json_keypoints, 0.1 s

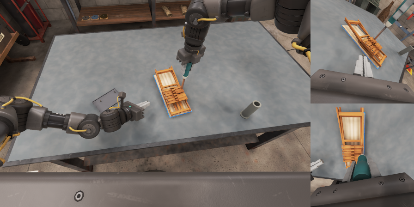R 616 -149 187, 2 0 -100, 50 -86 1, 35. L 499 43 71, 64 -64 -42, -57 -76 30, 2. Base. Head 0 58. Camera 118 1 684, 53 0 -85, 0 -100 0
{"right": {"points": [614.2, -148.8, 306.8, 602.4, -125.0, 186.6, 629.8, -172.1, 187.0]}, "left": {"points": [422.6, 119.8, 121.9, 493.0, 34.3, 74.3, 505.3, 51.0, 67.7]}, "base": [0.0, 0.0, 0.000], "head": [-0.002, 1.012]}

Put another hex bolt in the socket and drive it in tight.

{"right": {"points": [614.5, -149.6, 301.9, 611.3, -140.2, 181.9, 621.3, -157.4, 181.9]}, "left": {"points": [419.8, 92.7, 102.9, 495.4, 3.2, 75.0, 509.2, 17.6, 73.3]}, "base": [0.0, 0.1, 0.000]}
